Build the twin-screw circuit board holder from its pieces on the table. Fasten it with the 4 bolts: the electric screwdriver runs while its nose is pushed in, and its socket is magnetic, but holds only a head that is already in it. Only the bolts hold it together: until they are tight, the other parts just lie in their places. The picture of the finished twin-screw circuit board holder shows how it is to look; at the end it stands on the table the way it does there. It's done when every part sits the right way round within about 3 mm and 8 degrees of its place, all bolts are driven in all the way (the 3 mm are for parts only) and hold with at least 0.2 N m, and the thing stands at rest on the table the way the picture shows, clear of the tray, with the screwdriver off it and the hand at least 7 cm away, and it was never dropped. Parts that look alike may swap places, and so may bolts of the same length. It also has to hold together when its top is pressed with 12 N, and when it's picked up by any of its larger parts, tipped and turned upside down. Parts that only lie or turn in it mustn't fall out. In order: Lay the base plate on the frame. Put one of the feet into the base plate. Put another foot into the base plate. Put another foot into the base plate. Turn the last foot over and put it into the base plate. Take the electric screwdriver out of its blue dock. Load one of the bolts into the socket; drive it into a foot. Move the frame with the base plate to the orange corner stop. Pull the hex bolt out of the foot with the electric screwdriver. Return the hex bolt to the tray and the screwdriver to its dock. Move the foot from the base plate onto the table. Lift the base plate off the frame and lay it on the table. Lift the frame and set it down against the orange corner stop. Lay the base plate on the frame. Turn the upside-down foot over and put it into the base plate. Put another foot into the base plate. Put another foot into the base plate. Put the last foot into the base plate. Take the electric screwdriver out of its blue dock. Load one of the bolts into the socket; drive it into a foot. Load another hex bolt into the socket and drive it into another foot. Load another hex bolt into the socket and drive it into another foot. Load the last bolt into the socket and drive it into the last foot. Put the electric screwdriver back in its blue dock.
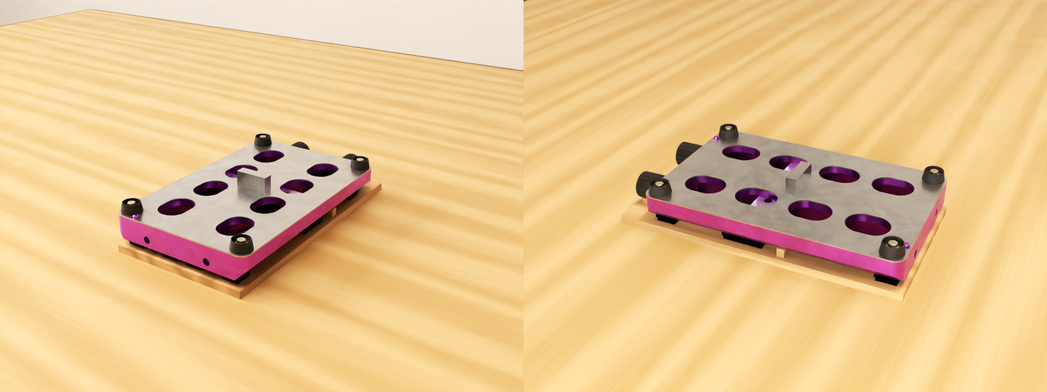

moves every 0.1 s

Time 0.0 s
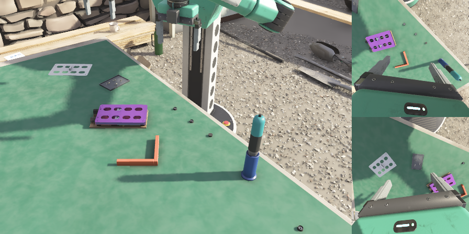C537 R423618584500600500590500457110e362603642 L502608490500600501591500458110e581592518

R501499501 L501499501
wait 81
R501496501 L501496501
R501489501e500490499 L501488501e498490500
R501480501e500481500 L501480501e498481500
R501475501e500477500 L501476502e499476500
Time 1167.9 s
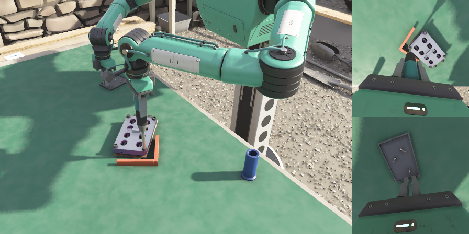C537 R424686562500600500568500426009e442622654 L474645453501600501457499590034e559590417

L501498501
hold
hold
L501499500
hold
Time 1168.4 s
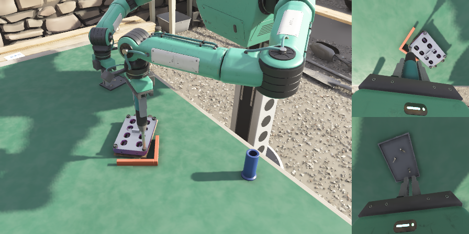C537 R424686562500600500568500426009e442622654 L473645453501600501457500590034e559590417

hold
hold
hold
hold
hold
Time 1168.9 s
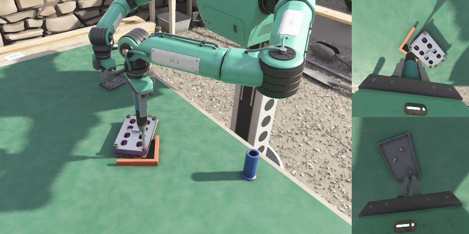C537 R424686562500600500568500426009e442622654 L474645453501600501457500590034e559590417

hold
hold
hold
hold
hold
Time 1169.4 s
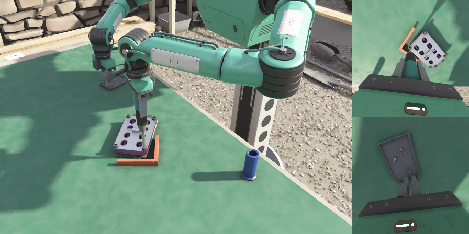C537 R424686562500600500568500426009e442622654 L474645453501600501457500590034e559590417

hold
hold
hold
hold
hold
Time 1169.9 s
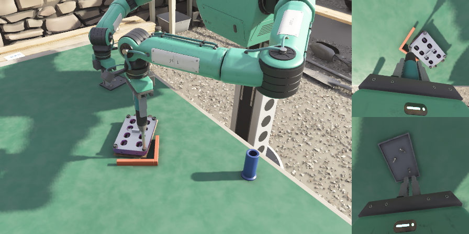C537 R424686562500600500568500426009e442622654 L474645453501600501457500590034e559590417

hold
hold
hold
hold
hold
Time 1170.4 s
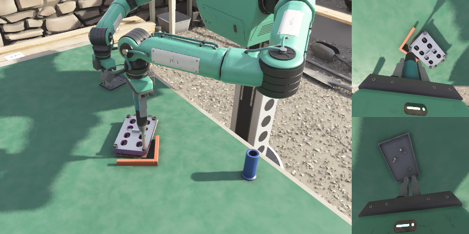C537 R424686562500600500568500426009e442622654 L474645453501600501457500590034e559590417

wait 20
L501497500
hold
hold
L502496500
L502495500
hold
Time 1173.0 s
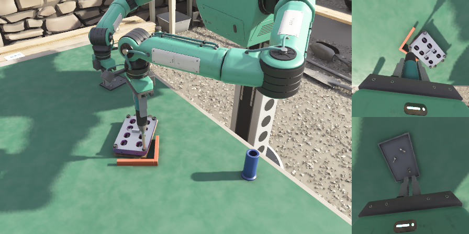C537 R424686562500600500568500426009e442622654 L474645453500600501457499590034e560590416

hold
hold
hold
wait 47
L501496500
L501494500
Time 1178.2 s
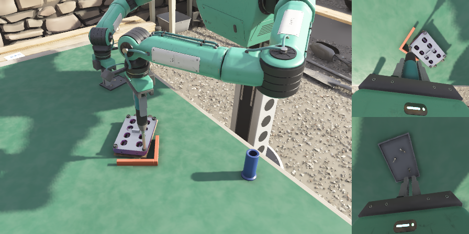C537 R424686562500600500568500426009e442622654 L474644453501600501457500590034e559589417

L501492501
L501492501
L501492501
L502492502
L502492501
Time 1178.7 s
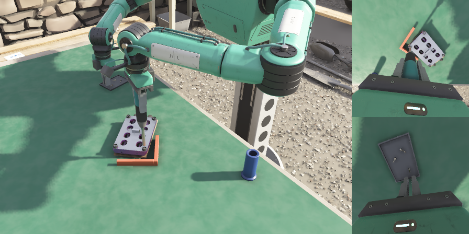C537 R424686562500600500568500426009e442622654 L474641453501600501457500590034e559588416

L501493500
L501493500
L501493500
L501492500
L501493500
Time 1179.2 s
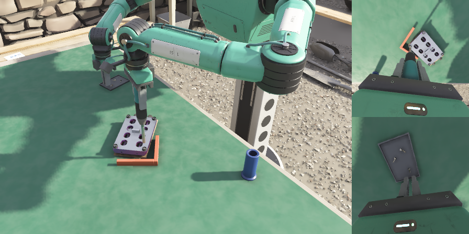C537 R424686562500600500568500426009e442622654 L474638453501600501457500590034e559587416

L501495500
hold
hold
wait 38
R502499501
R503500502500499500500
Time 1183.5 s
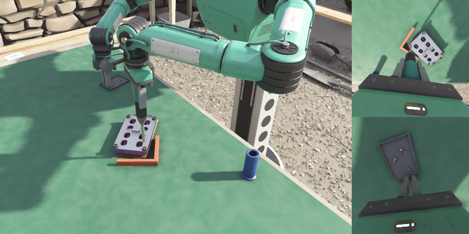C537 R425686562500600500568500426009e442622654 L474637453501600501457500590034e559587416

R504501503
R505502503500499500500
R505502503500499500500
R505502503500498500500
R504502502
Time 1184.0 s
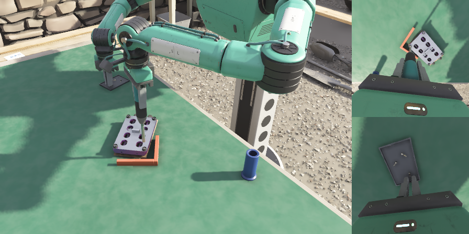C537 R427687564500600500570500428009e442622655 L474637453501600501457500590034e559587416

R503503502
R502504501
R502504501
R502503501
R501503500
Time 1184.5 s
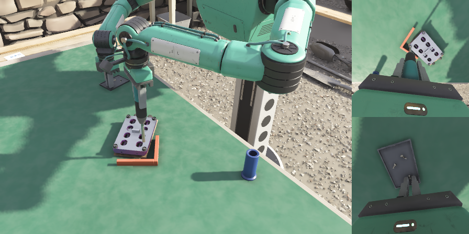C537 R427690564500600500570500428009e443623655 L474637453501600501457500590034e559587416

R501504500
R501504500
R501499500
hold
hold
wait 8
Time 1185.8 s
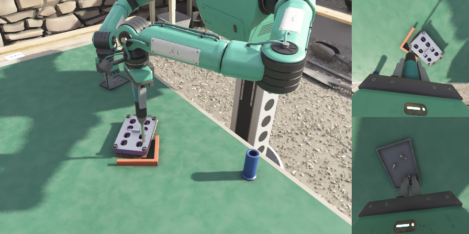C537 R427690564500600500570500428009e443623655 L474637453501600501457500590034e559587416

hold
hold
hold
R501499501500500500491
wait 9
R501498500 L501497501
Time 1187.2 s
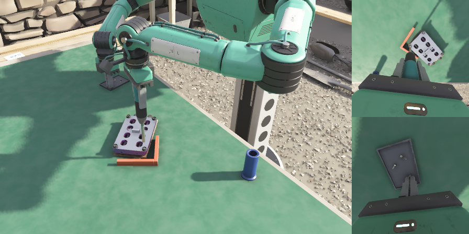C537 R427690564500600500570500428002e443623655 L474637453501600501457500590034e559587416

R500490500 L501490502
R500480499 L502481505
R503470498497504499500 L503479520
R508464496494509497500 L504483536
R514470492489517493500 L503486545
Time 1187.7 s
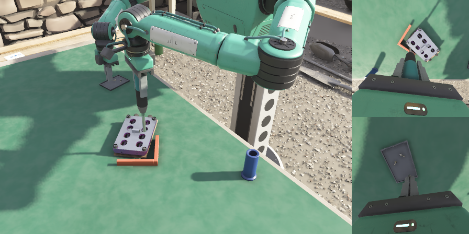C537 R428679563501600496565496424002e442619657 L474631461501600501457500590034e556584417

R519482487485524489500 L501487547
R521491484483528486500 L501489548
R522494483484528484500 L503490550e473495514
R522495484485527482500 L504491550
R522495485485526481500 L504491550
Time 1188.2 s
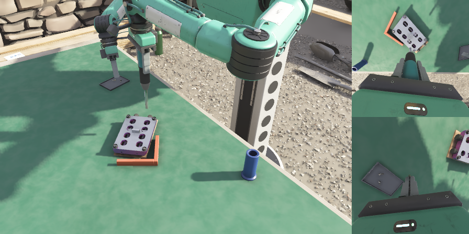C537 R439673555517592465518462409002e448618666 L475626487501600500457500590034e542582424

R523496485486525479500 L505490550
R524496486487524477500 L506488551e469493522
R525497485488522475500 L506488551
R526496484489521474500 L505489549
R526495483490519473500 L504492544
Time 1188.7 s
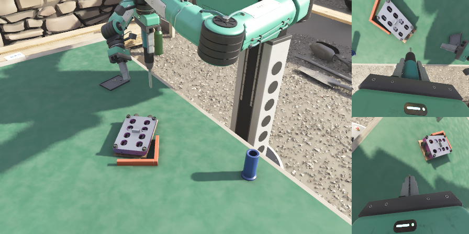C537 R451672547531570436460448424002e455623673 L476621513501600500457500590034e526579436

R529497482490518471500 L504499539
R528497481491516470500 L502506524
R527498481491514469500 L500510510
R528497480492512469500 L500507501
R529495479493511469500
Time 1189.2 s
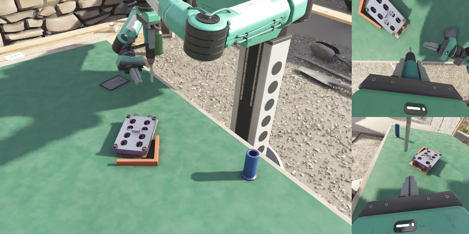C537 R465671538540538417418473449002e464634673 L476624525501600500457500590034e519580443

R528494477494508471500
R526495475494505476500 L502498500
R519496478496503486500
R512498483
R506498490
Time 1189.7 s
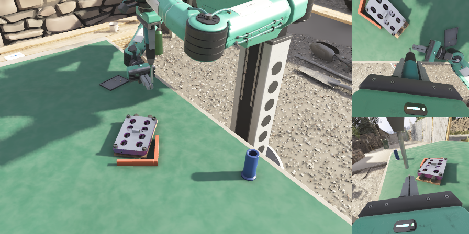C537 R476669526542516411409500458002e472647666 L477624525501600500457500590034e519580443

hold
R501499500
hold
hold
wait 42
R503497500
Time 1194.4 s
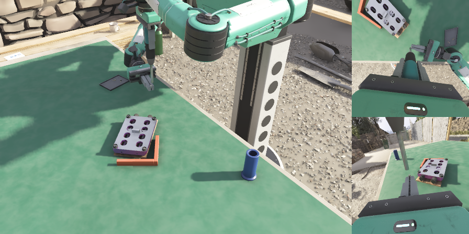C537 R476669525542516411409500458002e471648665 L477624525501600500457500590034e519581443

R504495501
R503494500
R502494500
R502494500
R502494500
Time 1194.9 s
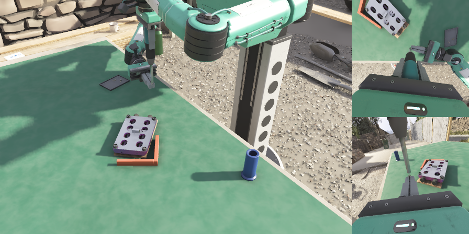C537 R477666526542516411409500458002e471646666 L477624525501600500457500590034e519581443

R501493499
R501493499
R501494499
R501500500
hold
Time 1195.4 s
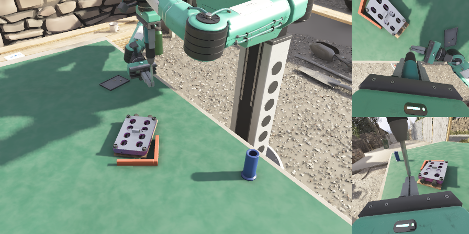C537 R477665525542517411410500457002e469646666 L477624525501600500457500590034e519580443

hold
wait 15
R502499499
R502498498
hold
R501497499
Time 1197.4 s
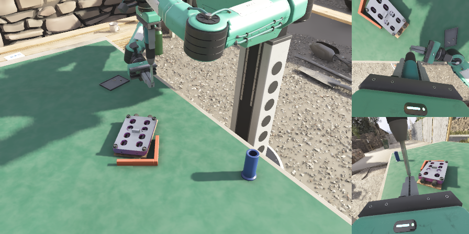C537 R477665525542517411409500457002e470646665 L477624525501600500457500590034e519580443

R502497499
R503498498
R503498498
R502498498
R502498498
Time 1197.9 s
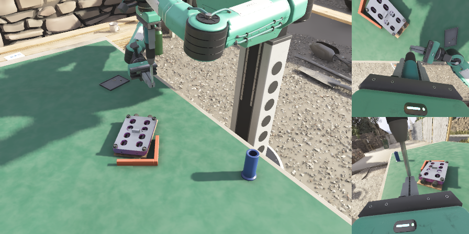C537 R477665524542517411409500457002e469646665 L477624524501600500457500590034e519580443

R502499498
hold
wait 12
R501499500
R500498501
hold
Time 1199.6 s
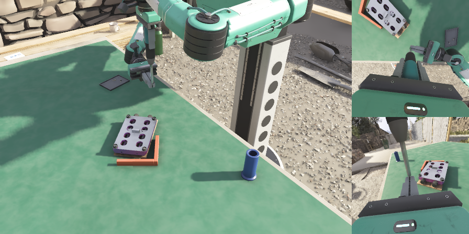C537 R477665524542517411410500457002e469646665 L477624525501600500457501590034e519580443

hold
R501496500
R501494500
R501493500
R501494500
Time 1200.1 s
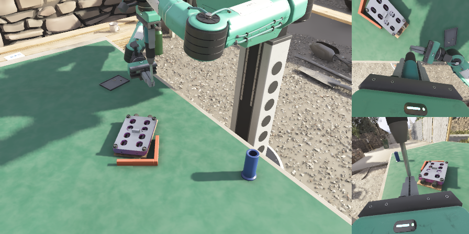C537 R477664524542517411409500458002e469645665 L477623525501600500457500590034e519580443

hold
hold
hold
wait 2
R501498500
R501501500
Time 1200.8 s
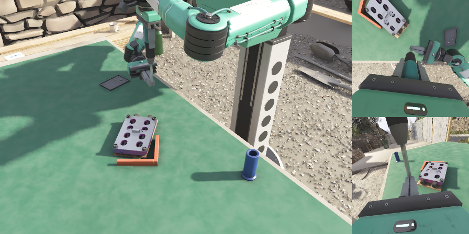C537 R477663525542517411409500457002e468645665 L476623525501600500457500590034e519580443

R501503500
hold
hold
hold
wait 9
R502500500
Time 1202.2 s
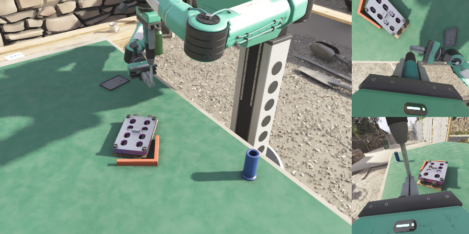C537 R477664525542516411410500457002e469646665 L477624525500600500457500590034e519581443

R501501500
R501501500
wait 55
R502499499
hold
R502498499
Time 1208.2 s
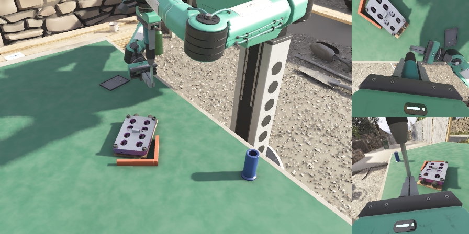C537 R477664524542516411409500458002e469646665 L477624525501600500457500590034e519580443

hold
hold
hold
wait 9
R501499500500500500514
R501499500500500500512
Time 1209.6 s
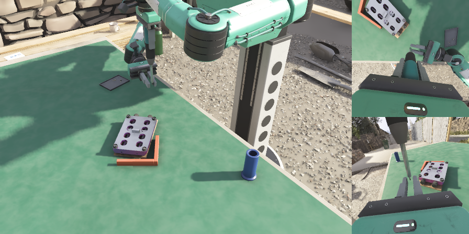C537 R477664524542516411409500457016e469646665 L477624525501600500457500590034e519580443

hold
hold
hold
hold
hold
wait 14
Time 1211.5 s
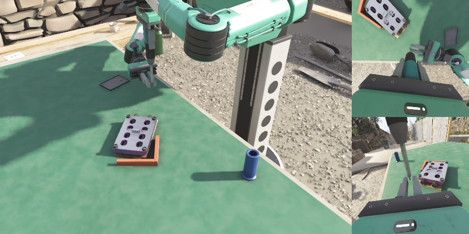C537 R477664524542516411409500457014e469646665 L477624525501600500457500590034e519581443

hold
hold
hold
hold
hold
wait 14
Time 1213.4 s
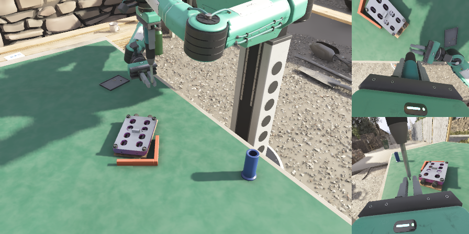C537 R477664524542516411409500457014e469646665 L477624525501600500457500590034e519581443

hold
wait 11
L502497500
R498499507 L502491499
R493499516501500501500 L501484496
R485501526503499506500 L494487482
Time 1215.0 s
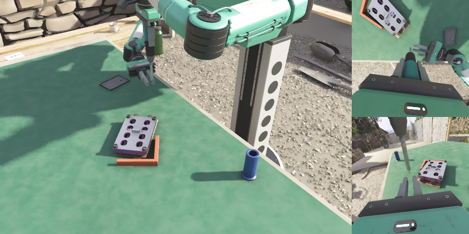C537 R475664529542518411410499457014e470644667 L476620523501600500457500590034e519579443

R479502532506498512500 L487497466
R475505533511495520500 L484505454
R473506531515493527500 L483507451
R471506530517491529500 L482508451
R470505531518489529503 L481509451
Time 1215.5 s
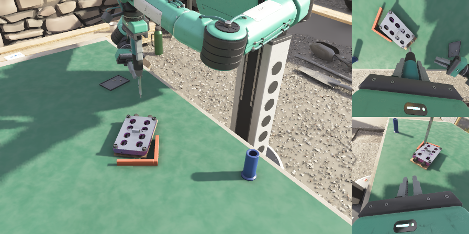C537 R460667546536554424421474444015e460623677 L467624499501600501457500590034e529581433

R470505532519487528500 L481510451e515503488
R470506532519485527495 L480509451
R471507532520484524500 L481509452
R470507532520483523500 L483510452
R470506533521481522500 L484511453
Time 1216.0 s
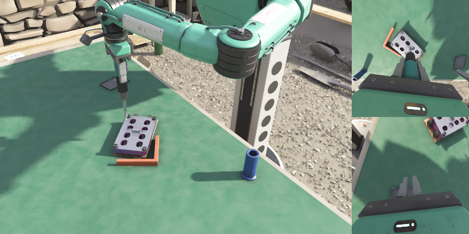C537 R443671563519589458456470416012e453612677 L456630474501600501457500590034e536584428

R469506533522480520500 L484512453
R470509531523479517500 L486513459
R472513528523480515500 L488515466e500504500
R479521521519484511500 L492514479
R486527513513490506500 L496512492
